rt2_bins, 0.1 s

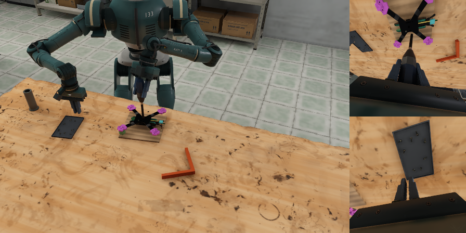R 441 -279 67, 0 1 -100, -21 -98 -1, 7. L 519 27 212, 38 -26 -89, 58 82 0, 34. Base. Camera 1518 138 905, -77 3 -63, 3 100 0

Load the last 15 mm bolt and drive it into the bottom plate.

0 133 142 131 128 128 151 235 128 128 128 128 128 128 255 128 128 128
